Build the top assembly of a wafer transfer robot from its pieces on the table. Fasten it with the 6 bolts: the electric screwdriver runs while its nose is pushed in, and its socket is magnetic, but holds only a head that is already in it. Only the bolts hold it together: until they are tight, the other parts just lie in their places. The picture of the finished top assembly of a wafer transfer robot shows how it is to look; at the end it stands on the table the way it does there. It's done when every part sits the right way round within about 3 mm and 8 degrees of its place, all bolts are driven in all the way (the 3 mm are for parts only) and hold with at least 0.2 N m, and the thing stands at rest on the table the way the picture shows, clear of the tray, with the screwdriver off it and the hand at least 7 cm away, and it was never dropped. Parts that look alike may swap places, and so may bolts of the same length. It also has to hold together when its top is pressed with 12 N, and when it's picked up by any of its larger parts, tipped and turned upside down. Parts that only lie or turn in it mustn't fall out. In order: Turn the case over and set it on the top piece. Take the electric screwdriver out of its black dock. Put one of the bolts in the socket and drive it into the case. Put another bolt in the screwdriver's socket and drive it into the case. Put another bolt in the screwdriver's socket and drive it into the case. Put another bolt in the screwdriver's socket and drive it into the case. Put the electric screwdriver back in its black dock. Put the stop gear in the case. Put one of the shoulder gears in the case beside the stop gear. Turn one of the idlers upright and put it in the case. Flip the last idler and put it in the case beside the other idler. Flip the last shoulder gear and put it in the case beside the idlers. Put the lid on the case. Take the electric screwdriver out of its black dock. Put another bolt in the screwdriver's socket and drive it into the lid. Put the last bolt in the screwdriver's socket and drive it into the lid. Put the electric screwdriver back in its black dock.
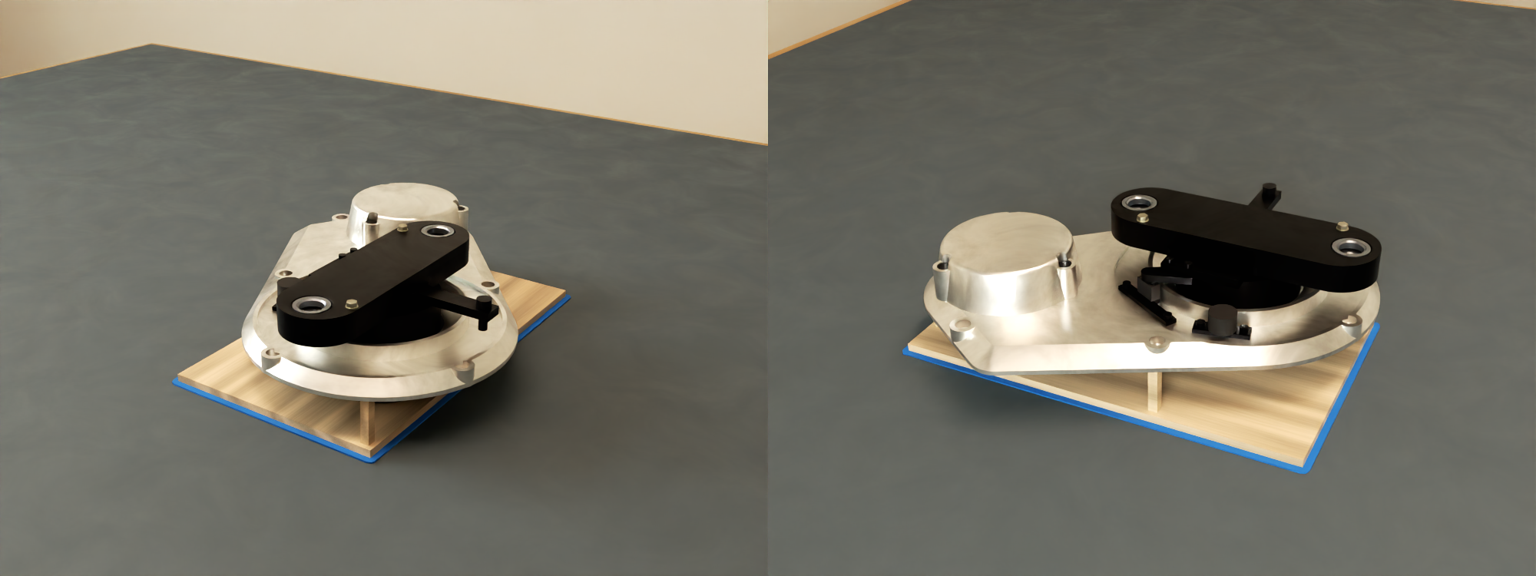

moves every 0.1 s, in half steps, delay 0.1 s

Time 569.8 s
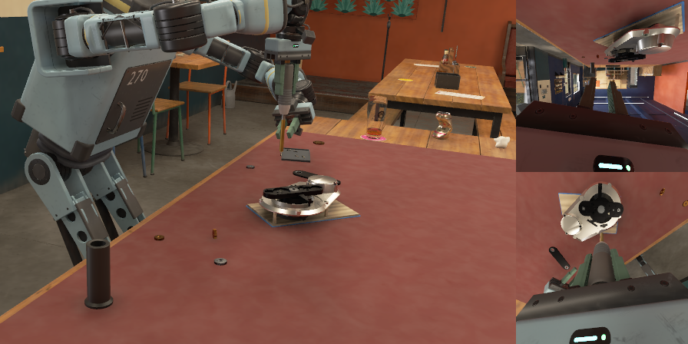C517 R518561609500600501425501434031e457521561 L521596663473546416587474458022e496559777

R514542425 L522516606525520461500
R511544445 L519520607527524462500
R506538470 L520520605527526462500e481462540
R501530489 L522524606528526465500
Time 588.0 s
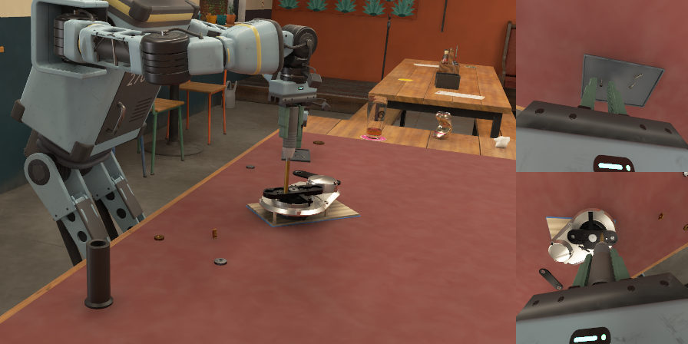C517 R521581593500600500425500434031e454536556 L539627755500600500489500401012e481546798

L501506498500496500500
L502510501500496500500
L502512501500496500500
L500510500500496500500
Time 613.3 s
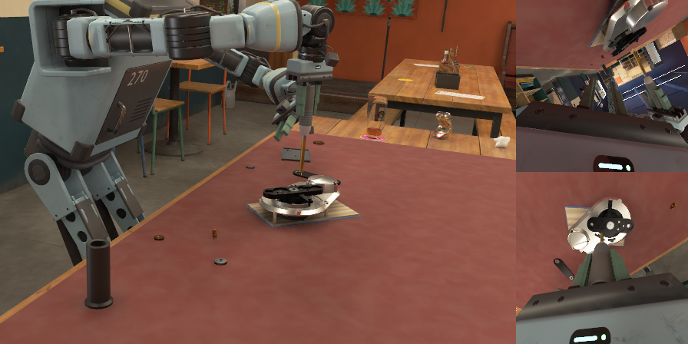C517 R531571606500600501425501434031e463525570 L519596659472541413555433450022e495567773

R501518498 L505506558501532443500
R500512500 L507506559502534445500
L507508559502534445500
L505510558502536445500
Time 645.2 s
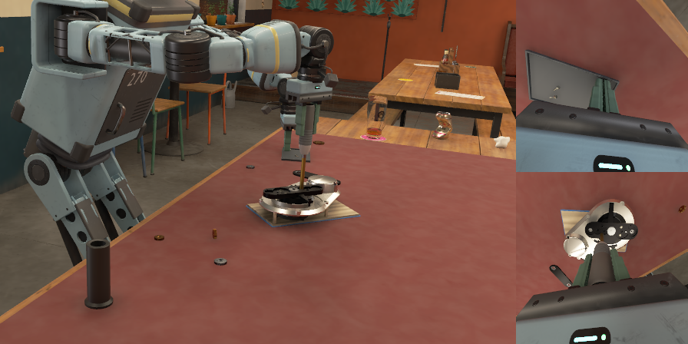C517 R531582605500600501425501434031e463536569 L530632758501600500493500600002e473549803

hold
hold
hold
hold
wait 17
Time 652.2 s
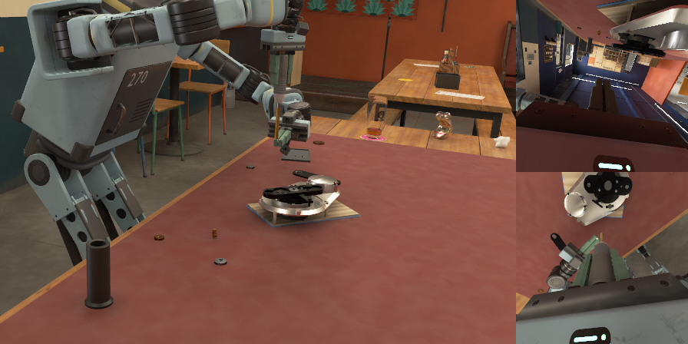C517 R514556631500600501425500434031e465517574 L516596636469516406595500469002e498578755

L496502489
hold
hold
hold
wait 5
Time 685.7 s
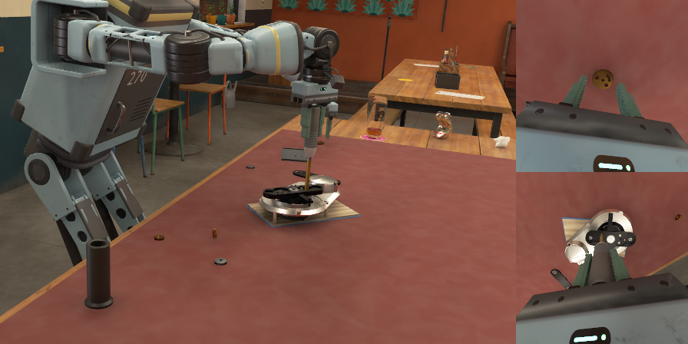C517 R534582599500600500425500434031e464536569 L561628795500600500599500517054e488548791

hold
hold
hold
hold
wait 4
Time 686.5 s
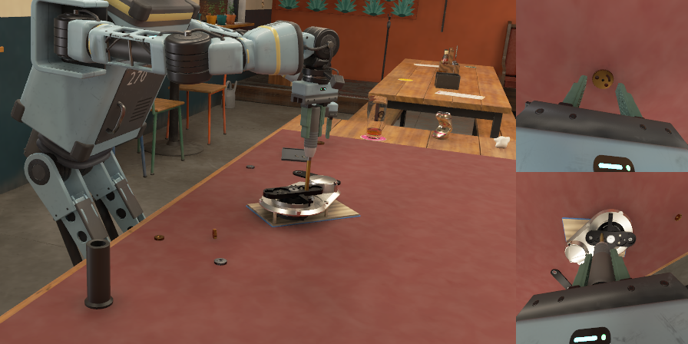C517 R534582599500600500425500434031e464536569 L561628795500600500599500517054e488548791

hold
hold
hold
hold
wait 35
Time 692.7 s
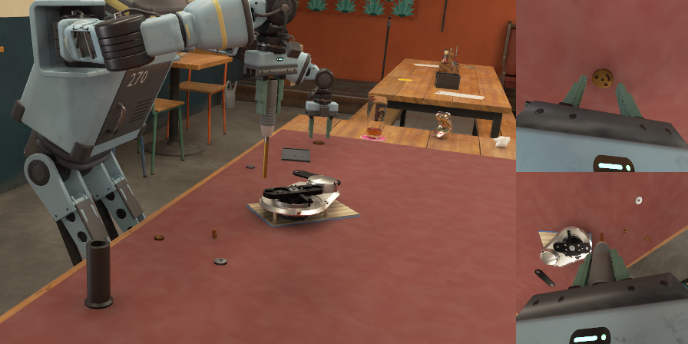C517 R505562564500600501425501434031e436528541 L561627794500600500599500517054e488548792

R437486423
R436488422
R436492425
R437490427
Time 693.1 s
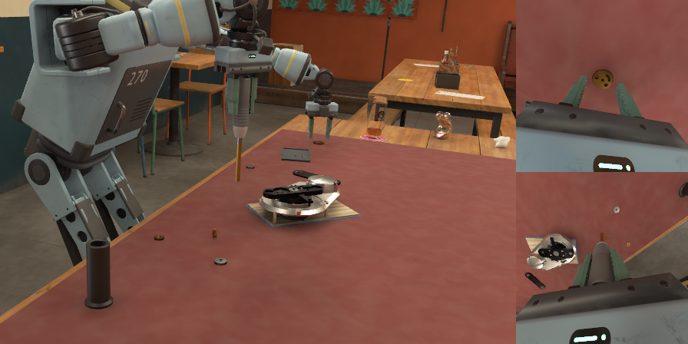C517 R489560545500600501425501434031e416528533 L561628794500600500599500516054e488548791

R436492427
R435494424
R436494422
R436496422
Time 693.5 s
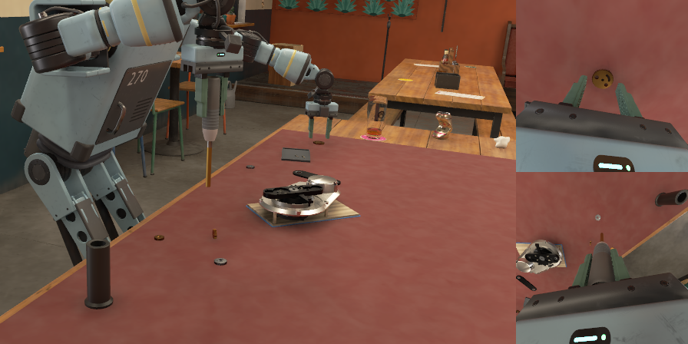C517 R476559530500600501425501434031e405529530 L561628794500600500599500517054e488548791

R436498425
R436500425
R437502423
R437504423
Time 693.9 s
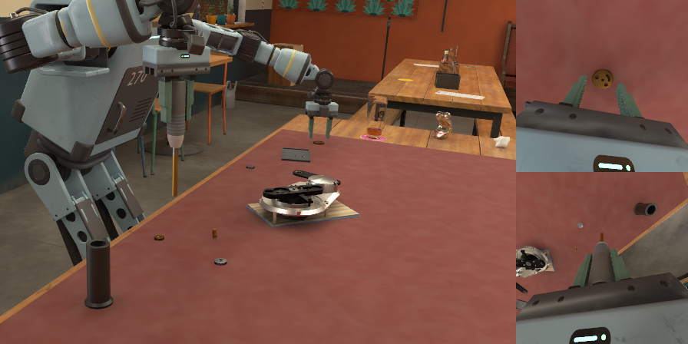C517 R462559513500600501425501434031e393530529 L561628794500600500599500516054e488548791

R438504426
R436504425
R437504423
R438504426
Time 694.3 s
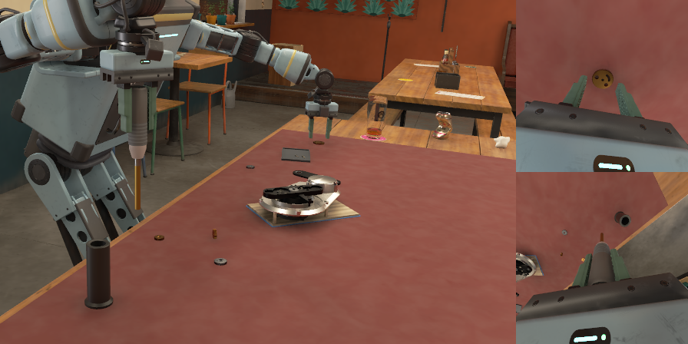C517 R446560494500600501425501434031e383531529 L561628794500600500599500517054e488548791

R446506434
R454508444
R475514470
R491514491
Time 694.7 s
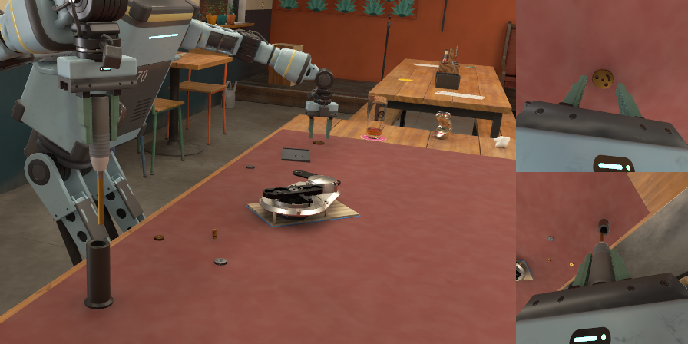C517 R437562482500600501425501434031e381531530 L561628794500600500599500517054e488548791

R500508500
hold
hold
hold
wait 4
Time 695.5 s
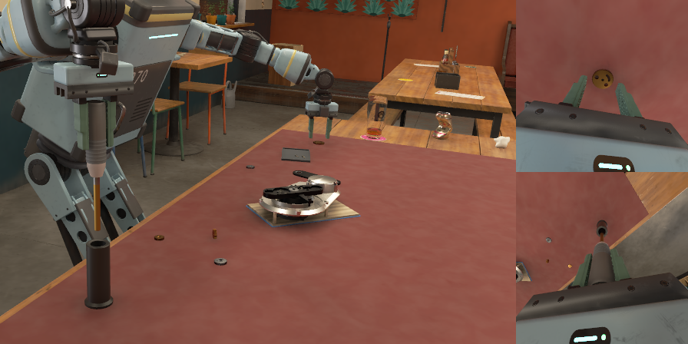C517 R437564482500600501425501434031e381531530 L561628794500600500599500517054e488548791

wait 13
R500500500
R500506500
R500518500
R501536498
R499550497
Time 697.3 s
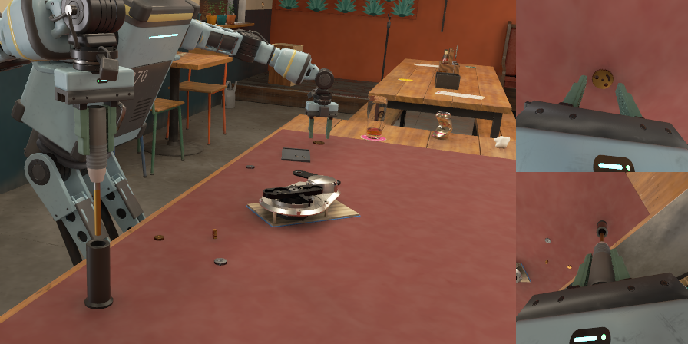C517 R437567482500600501425501434031e380531530 L561628794500600500599500517054e488548791

R500562500
R500564500
R499562502
R499554502
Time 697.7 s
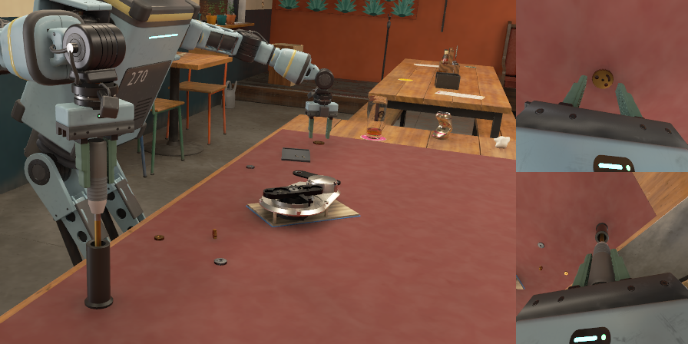C517 R437583482500600501425501434031e378533530 L561628794500600500599500517054e488548791

R500540500
R500528500
hold
R499502502
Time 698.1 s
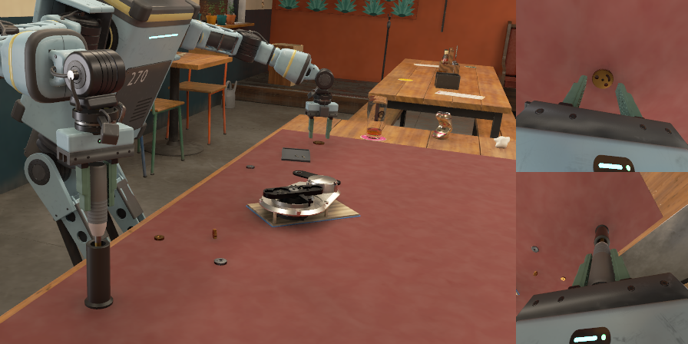C517 R437590482500600501425501434031e378534530 L561628794500600500599500516054e488548791

hold
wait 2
R500498500
R500502500
R500506500
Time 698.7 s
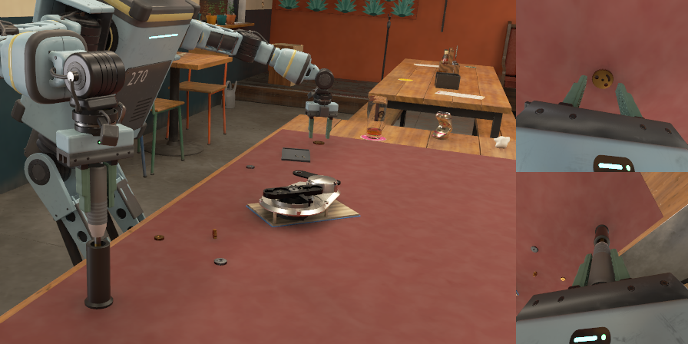C517 R437590482500600501425501434031e377534530 L561628794500600500599500517054e488548791

R500510500
R500510500
R500508500
R500508500
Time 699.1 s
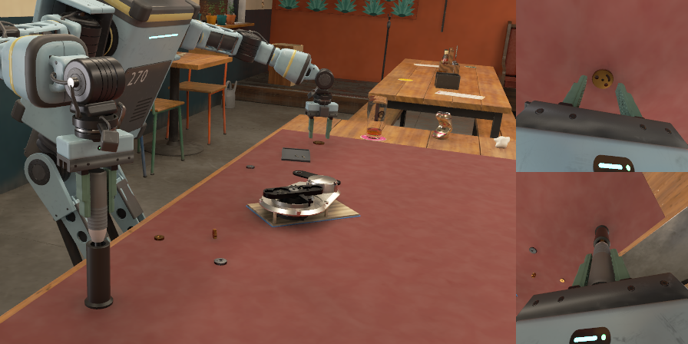C517 R437592482500600501425501434031e377534530 L561628794500600500599500517054e488548791

R500508500
R500508500
R500508500
R500508500
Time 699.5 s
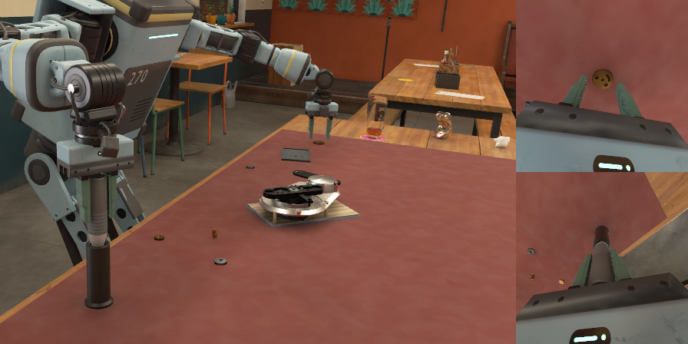C517 R437594482500600501425501434031e378535530 L561628794500600500599500517054e488548791

R500508500
R498506499
R500498500
hold
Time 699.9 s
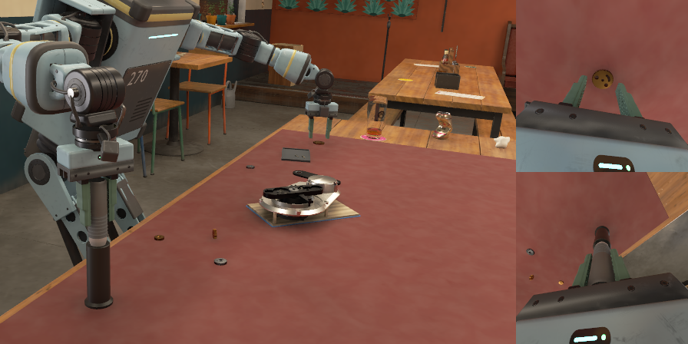C517 R437596482500600501425501434031e378535530 L561628795500600500599500517054e488548791

hold
hold
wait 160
R500498500500500500529
R498500499
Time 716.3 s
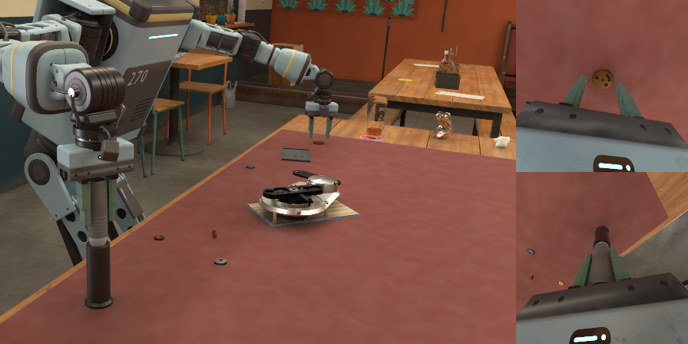C517 R437595482500600501425501434035e378535530 L561628794500600500599500517054e488548791

hold
hold
R500500500
R500490500
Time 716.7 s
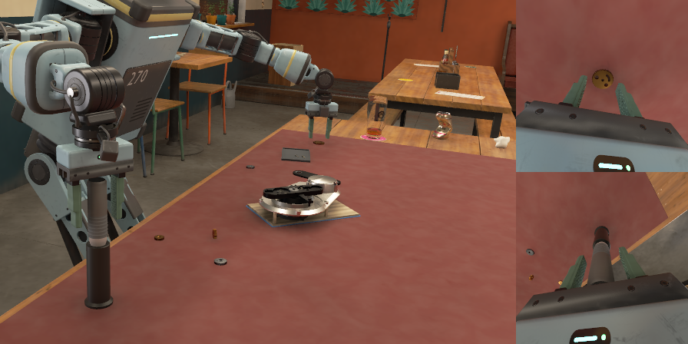C517 R437596482500600501425501434060e378535530 L561628795500600500599500517054e488548791

R500472500
R500452500
R499436502
R499424502
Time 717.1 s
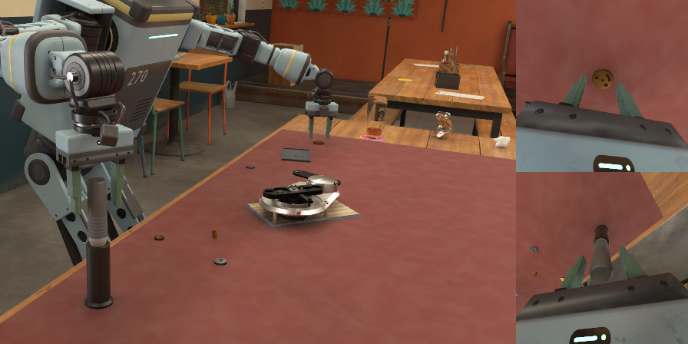C517 R437588482500600501425501434060e377534530 L561628794500600500599500516054e488548791

R500420500
R513430495500500500500
R532448489
R544472488
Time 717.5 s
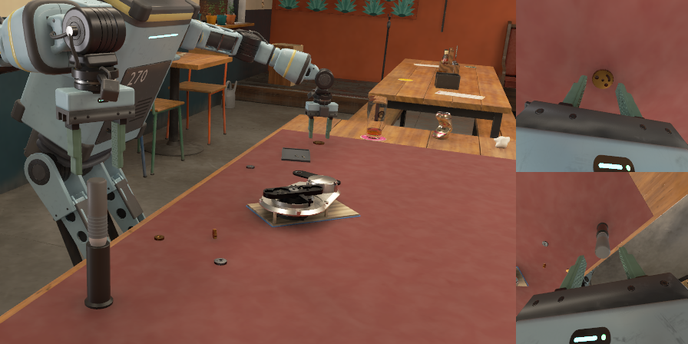C517 R440571481501600501425501434060e383533529 L561628795500600500599500517054e488548791

R542494487
R527504491
R511502496
hold
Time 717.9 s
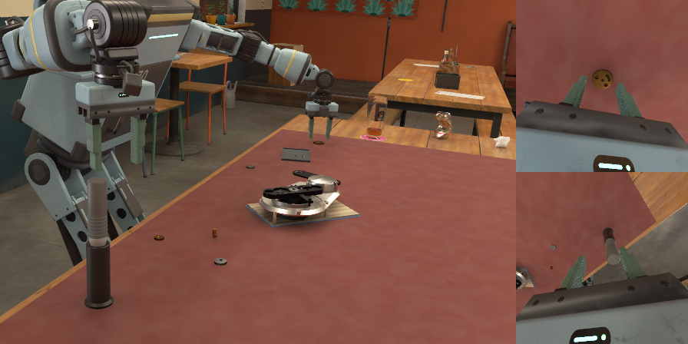C517 R446570479500600501425501434060e391533529 L561628794500600500599500516054e488548791

hold
hold
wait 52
L500504500
L500510500
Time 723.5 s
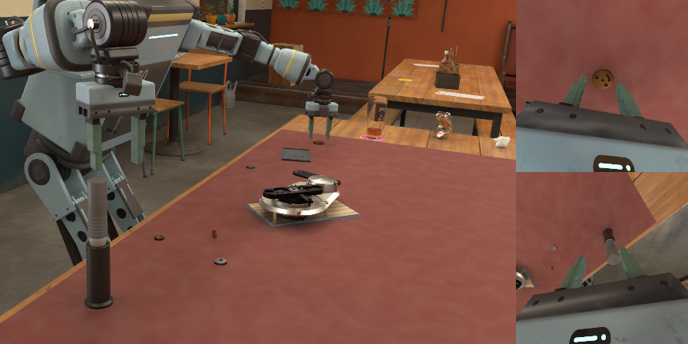C517 R446570479500600501425501434060e390533529 L561628795500600500599500517054e488548791

L502516501
L502516501
L500512500
L500508500
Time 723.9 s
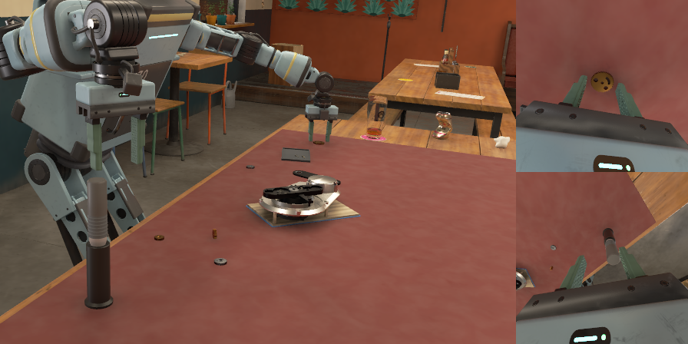C517 R446570479500600501425501434060e390533529 L561631795500600500599500517054e489549790

L500506500
L500504500
hold
hold
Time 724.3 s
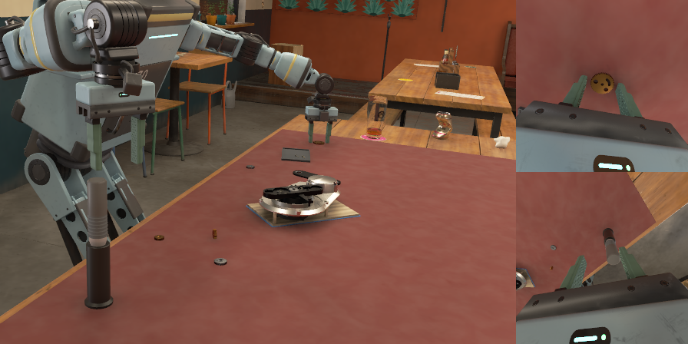C517 R446570479500600501425501434060e390533529 L561632795500600500599500517054e489550790

hold
hold
hold
hold
hold
hold
hold
hold
hold
hold
hold
hold
hold
L500502500
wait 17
L500500500500500500481
hold
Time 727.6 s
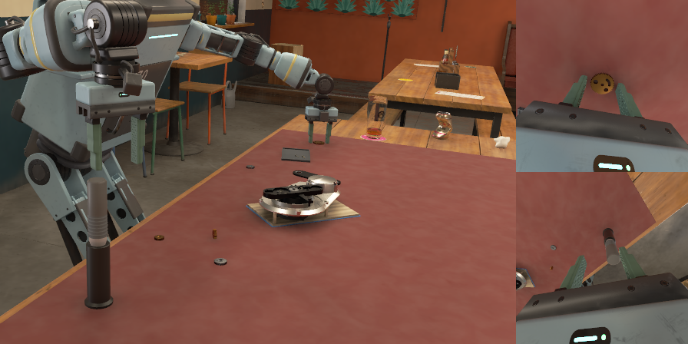C517 R446570479500600501425501434060e390533529 L561632795500600500599500517053e489550790

hold
hold
hold
hold
L500500500500500500490
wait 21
L500490500
L500476500
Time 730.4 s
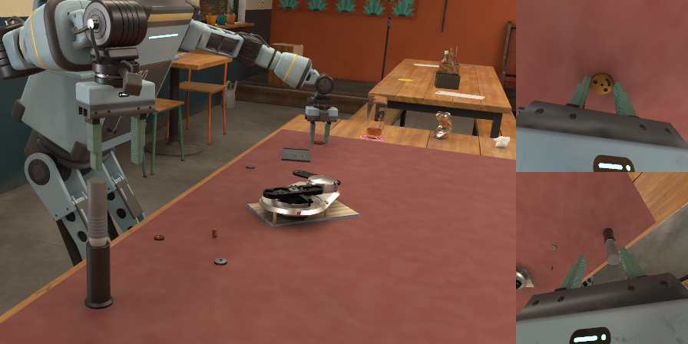C517 R446570479500600501425501434060e390533529 L561632795500600500599500517041e489550790

L500460500
L500448500
L500448500
L500454500
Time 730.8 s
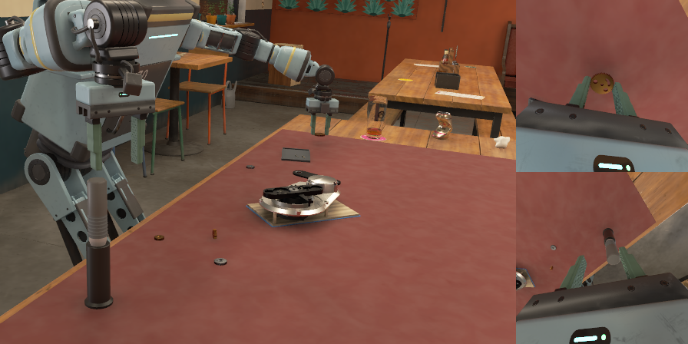C517 R446570479500600501425501434060e390533529 L561623795500600500599500516041e487547792

L500472500
hold
hold
L500500500
hold
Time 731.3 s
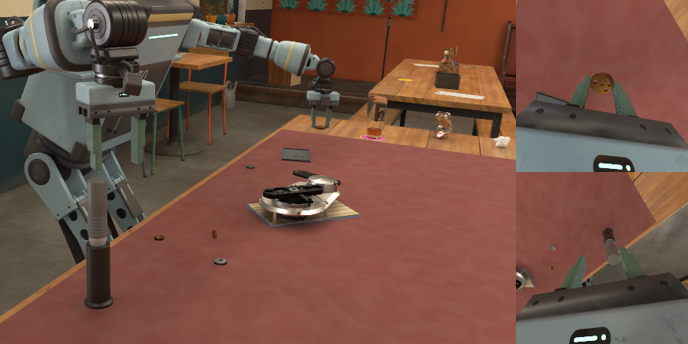C517 R446570479500600501425501434060e390533529 L561618795500600500599500516041e486544794

hold
B500497500
B500491500
B500484500
B500477500
B500472500
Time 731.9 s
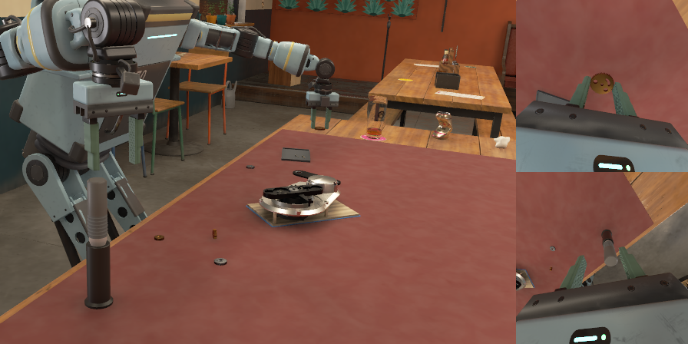C517 R445570476500600501425501434060e389533526 L560618792500600499599500517041e485544790

B500469500
B500468500
B499468500
B499470499
